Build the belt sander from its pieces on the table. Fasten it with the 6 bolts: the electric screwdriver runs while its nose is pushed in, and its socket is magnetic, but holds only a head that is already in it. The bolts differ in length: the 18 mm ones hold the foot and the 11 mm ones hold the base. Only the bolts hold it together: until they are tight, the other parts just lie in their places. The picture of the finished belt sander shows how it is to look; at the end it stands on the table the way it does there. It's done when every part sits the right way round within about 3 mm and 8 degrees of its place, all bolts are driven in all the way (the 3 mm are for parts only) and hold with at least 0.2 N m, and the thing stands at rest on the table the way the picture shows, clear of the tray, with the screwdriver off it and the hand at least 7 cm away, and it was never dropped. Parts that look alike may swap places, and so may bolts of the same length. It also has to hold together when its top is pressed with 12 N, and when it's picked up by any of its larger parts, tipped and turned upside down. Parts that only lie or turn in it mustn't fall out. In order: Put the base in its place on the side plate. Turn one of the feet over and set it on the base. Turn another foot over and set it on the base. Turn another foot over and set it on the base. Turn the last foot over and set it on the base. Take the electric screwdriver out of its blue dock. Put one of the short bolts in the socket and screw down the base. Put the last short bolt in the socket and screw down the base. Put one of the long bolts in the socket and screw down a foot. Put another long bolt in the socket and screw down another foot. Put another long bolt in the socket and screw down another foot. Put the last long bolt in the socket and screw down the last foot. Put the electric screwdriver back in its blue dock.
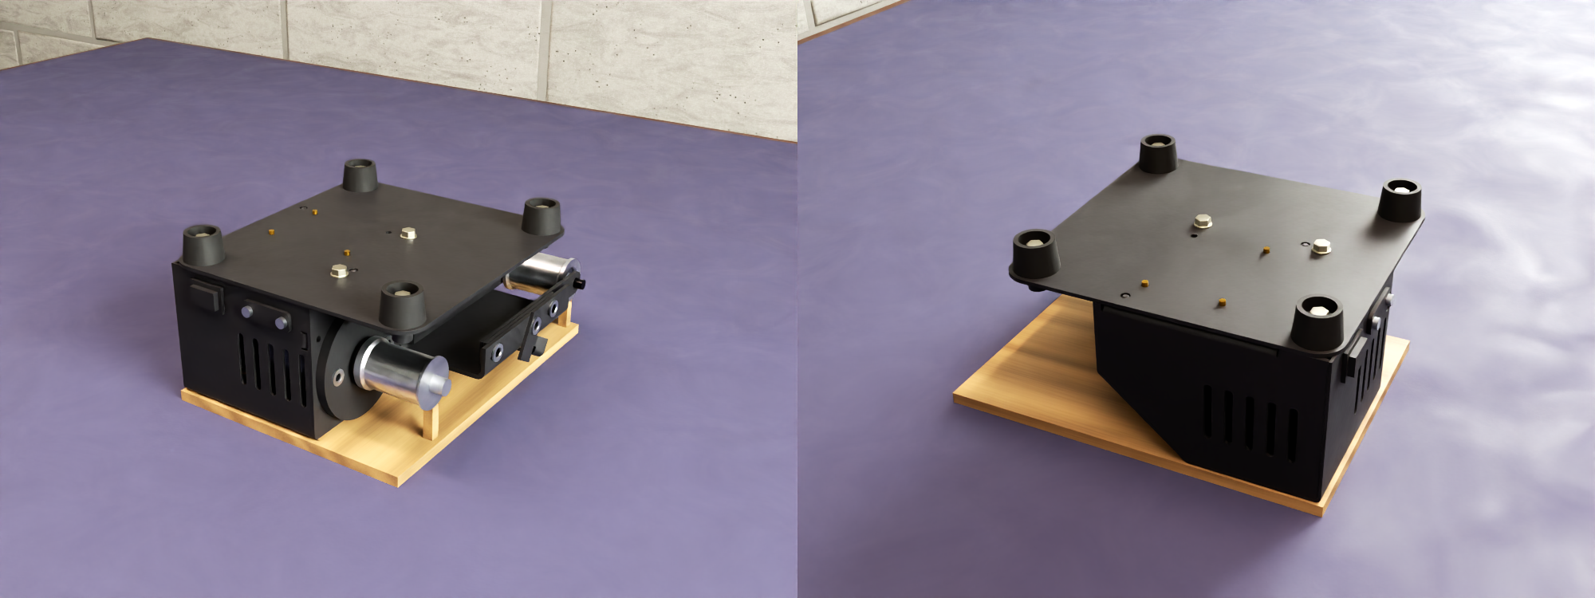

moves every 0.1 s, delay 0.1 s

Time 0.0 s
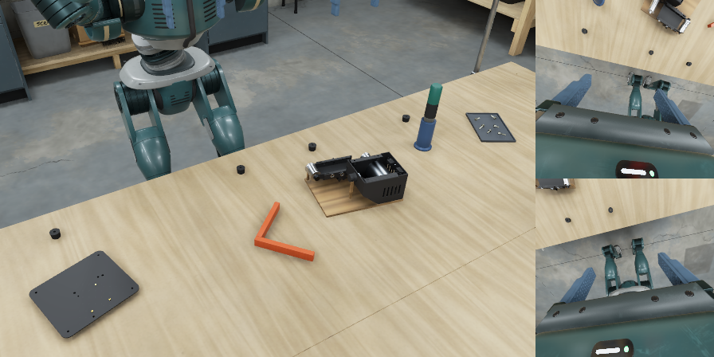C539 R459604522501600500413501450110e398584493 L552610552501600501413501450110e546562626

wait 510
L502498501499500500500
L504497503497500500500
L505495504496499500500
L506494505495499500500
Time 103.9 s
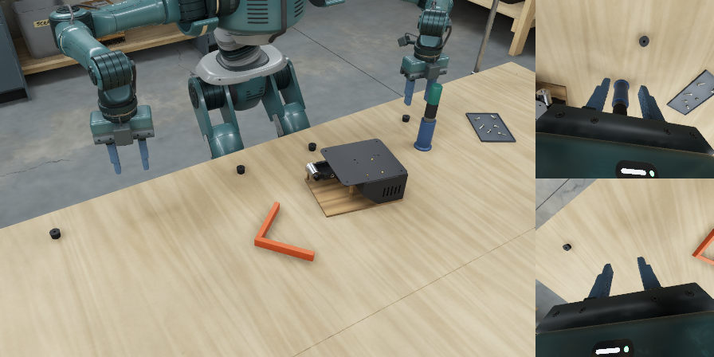C539 R425654450500600501596499527044e390607517 L601671546499600499595501531050e621624618

R456520495500491500500
R457524495500491500500
R457528496500491501500
R458530496499491501500
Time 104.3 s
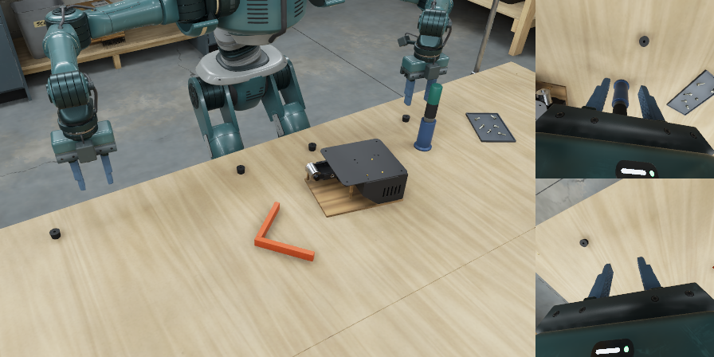C539 R406665448500600501592499540044e387609521 L601671546499600499595501531050e621624618

R460529496499491500500
R462528496500492500500
R464528496500493500500
R471526495499494500500
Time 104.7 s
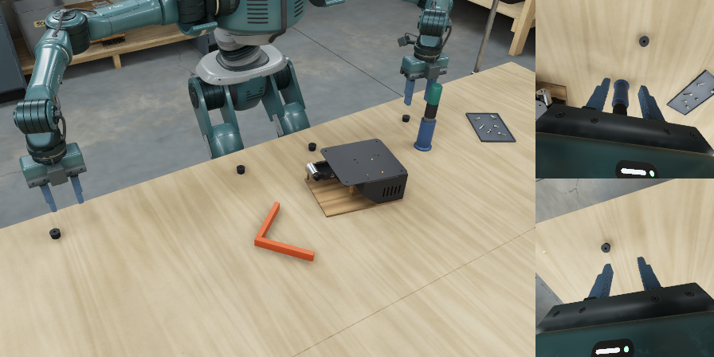C539 R389677446500600501586499550044e387611521 L601671546499600499595501531050e621624618

R477523496499495501500
R486517497499496501500
R493511498
R497505499500499500500
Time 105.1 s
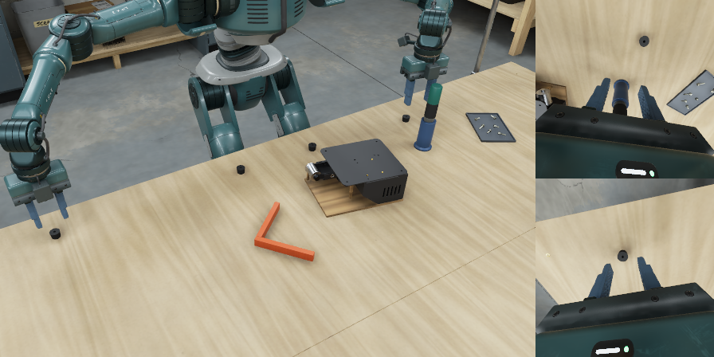C539 R383685445500600500583500555044e389613519 L601671546499600499595501531050e621624618

hold
R500500500
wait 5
R500502500
R500504501
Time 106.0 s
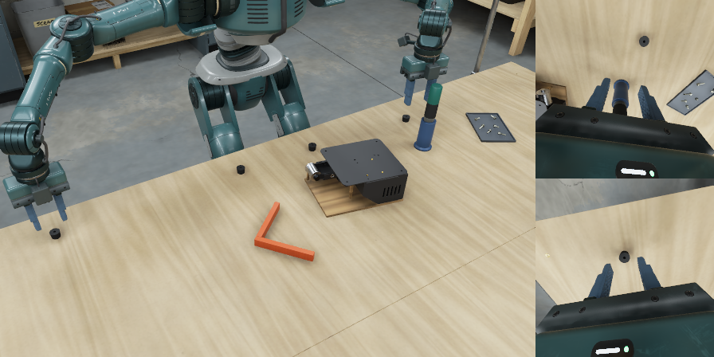C539 R382686445500600500583500555044e389613518 L601671546499600499595501531050e621624618

R500508501
R499512501
R500514500
R500513500
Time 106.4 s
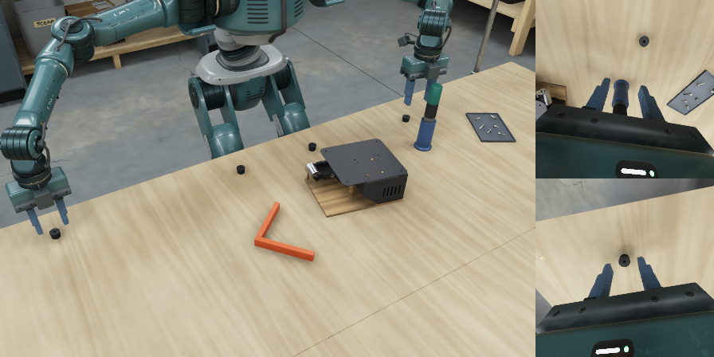C539 R382690445500600500583500555044e390614517 L601671546499600499595501531050e621624618

R500511500
R500508501
R500505500
hold
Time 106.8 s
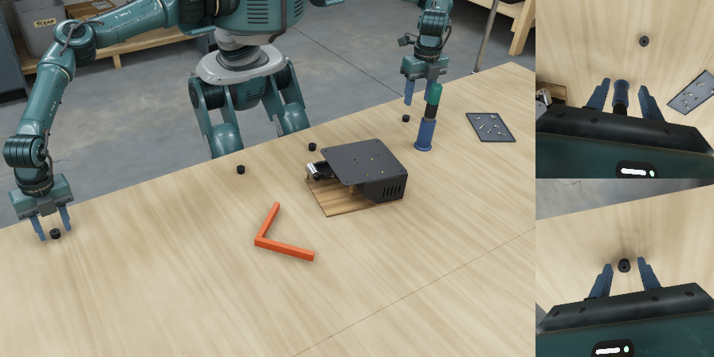C539 R382694445500600500583500555044e391615517 L601671546499600499595501531050e621624618

hold
R500500500500500500460
R500500500500500500460
R500500500500500500461
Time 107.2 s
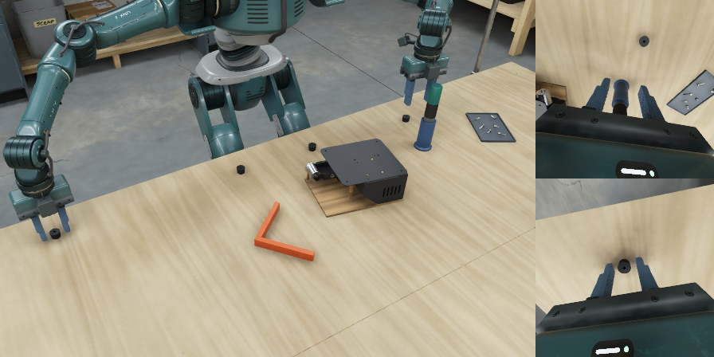C539 R382694445500600500583500555030e391615517 L601671546499600499595501531050e621624618

hold
hold
hold
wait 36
R500498500 L499499500500497501500
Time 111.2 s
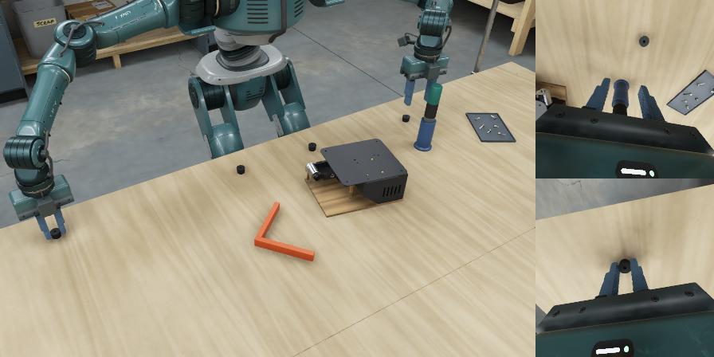C539 R382694445500600500583500555021e391615517 L601671546499600499595501531050e621624618

R500495500 L499498500500494502500
R502491501 L497496499499488503500
R505487502501500499500 L494494497498482505500
R513484505502500497500 L492491496498474508500
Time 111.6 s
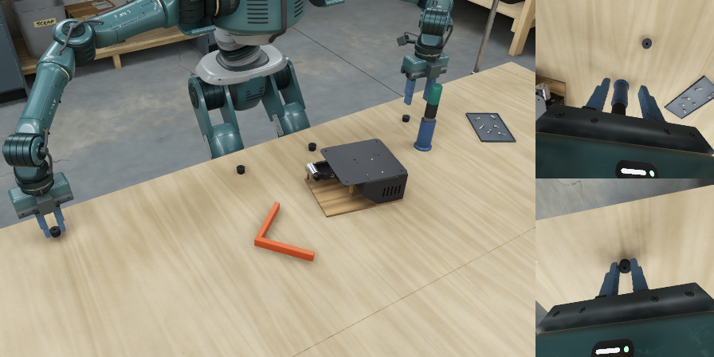C539 R383691446500600500583500556021e390614518 L600670545496600497590505544050e621624619

R521483510503500495500 L491488495498468511500
R530482515504501493500 L489487494499464513500
R538482518506501491500 L488487494500462514500
R544483520507501489500 L488487494502462515500
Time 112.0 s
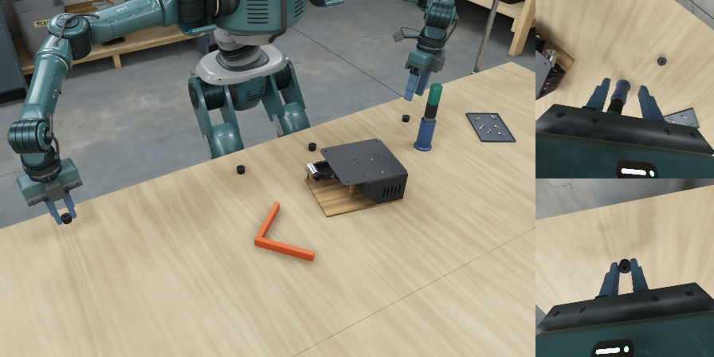C539 R393684450508600505583491555021e386612522 L595664543482598490556519580050e622624621

R548484520507500488500 L489486494503462516500
R548485522507500488500 L489485494505463517500e501497506
R548485523508501488500 L489485494507464518500
R548484523508501488500 L489486494508464519500
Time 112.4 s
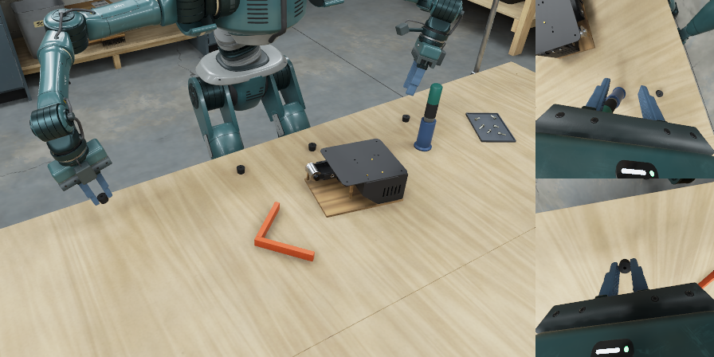C539 R413677459525596515580471552021e384611525 L590658541467592481499520598050e622624623

R548484523508500487500 L488487493509465519494
R549484523507500487500 L487488493511466520500
R550484522507501488500 L486489492512466522500
R550484521508501488500 L486491492514467522500
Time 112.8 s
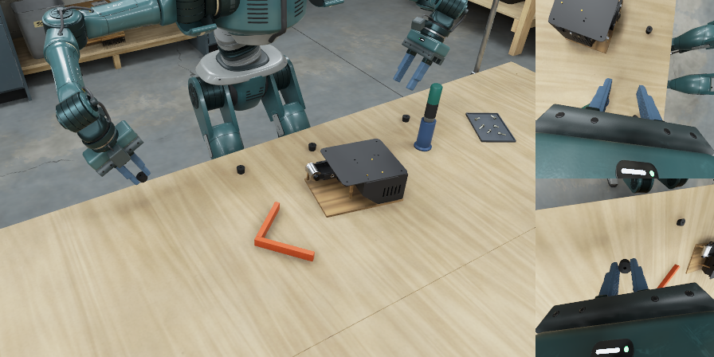C539 R434670469541588524574452548021e383611526 L584653538453584473447497585044e622625624

R551484521508500488500 L485492493515469523500e500500503
R551484522507500488500 L483492492516470524500
R550484522507501488500 L484492492517471524500
R548484522508501488500 L484492492518473525500
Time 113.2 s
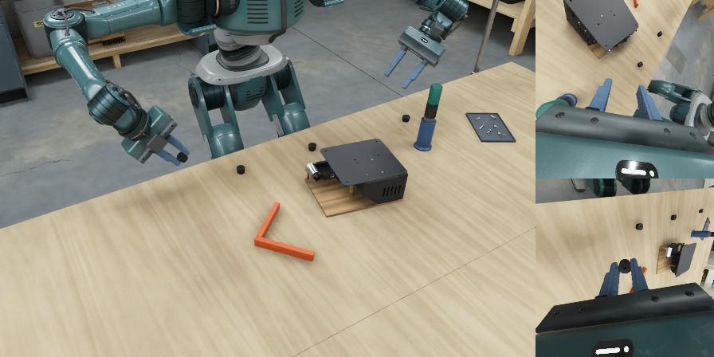C539 R456663478556576533564435541021e385611523 L577649535440572466423458548044e622625626

R547484521508500488500 L485492491519474525500
R548483520507500488500e508499490 L485492491521476526500
R548482519507501488500 L485492492521477527500
R548483520507501488500 L485491492522478527500
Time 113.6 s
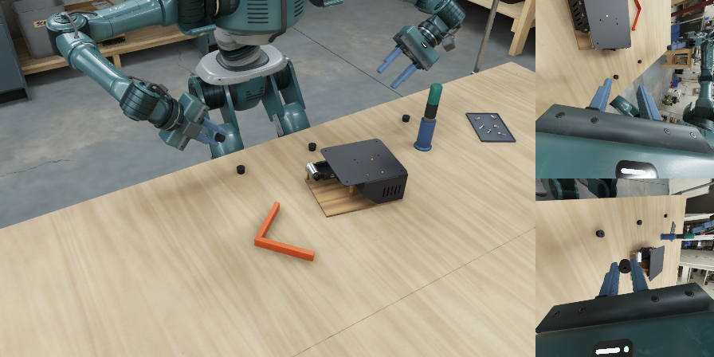C539 R477656487568561540552421533021e389611519 L570645531429558461436423501044e621627626

R548484521507501488500 L485491493523480528500
R549484521507500488500e515502485 L484490492524482528500
R548483521507500488500 L484491492525484529500
R547483521507501489500 L485491492525485529500
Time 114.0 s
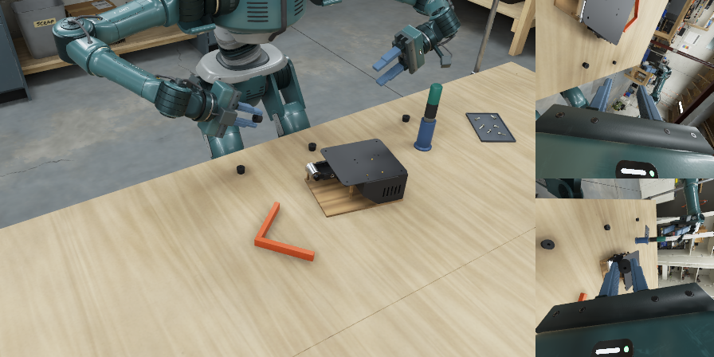C539 R498649496577544546537410523021e395613513 L563640527420542456478412457044e621628625

R547483521508501489500e521506483 L486491493526487529500e501504497
R547482521508500488500 L486491493526489529500
R547480521507500488500 L486491492527490530500
R546480521507501488500 L485491493526492529500e495515495
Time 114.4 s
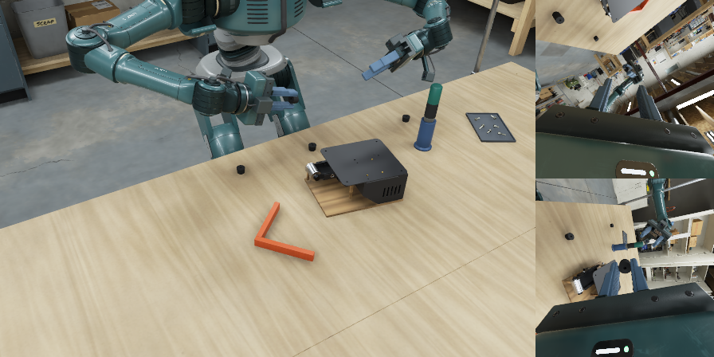C539 R519642505583524550521403512021e405617505 L557637524415523454523437426044e620631623

R545482520507501489500 L486492494526494529500e491526495
R540486517506501490500 L488492494523496526500e489528495
R533489513505500492500 L490493494519497522500e490524495
R523492509504500494500 L493495496514498516500e492517496
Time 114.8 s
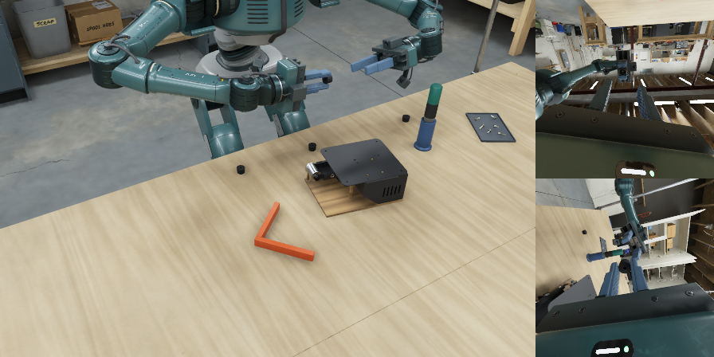C539 R537635513586506551506400503021e418623499 L552633521413506452547482413044e616641621

R515495507502501496500 L496497497510499510500
R508497505501501497500 L498498498505500505500e497506498
hold
L499501500500500501500
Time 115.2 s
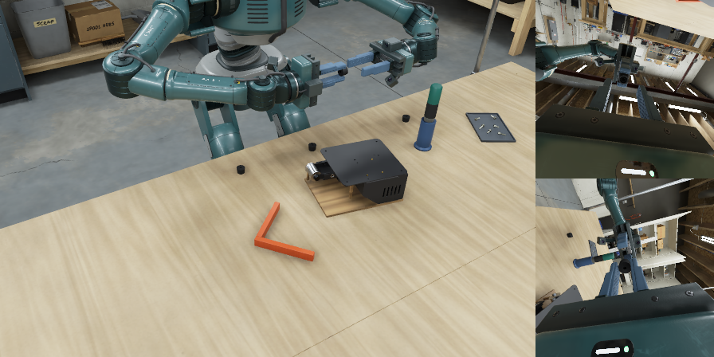C539 R543633516587500550500400500021e421626499 L550632520413500451549500413044e615644620

hold
hold
hold
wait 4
L498499499500500499500
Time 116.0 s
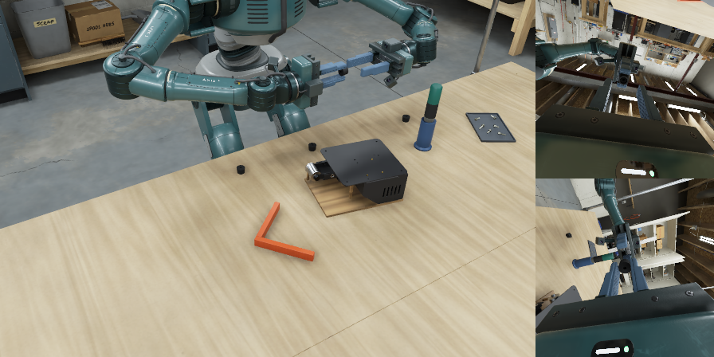C539 R543633516587500550500400500021e421626499 L550632520413499451549500413044e615645620

L494499498
L490500496
L488500495501500499500
L488500494
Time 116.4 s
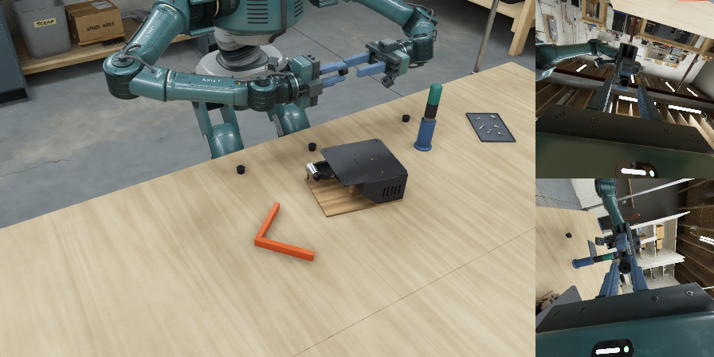C539 R543633516587500550500400500021e421626499 L546632518413501451549500413044e615644617

L490500495
L493501497
L496500498
L498500499
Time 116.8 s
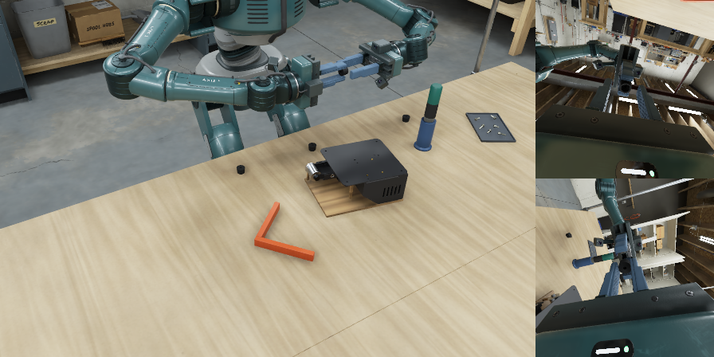C539 R543633516587500550500400500021e421626499 L543632517413501451549500413044e614645615

hold
L500500500500500500460
L500500500500500500460
L500500500500500500460
L500500500500500500465
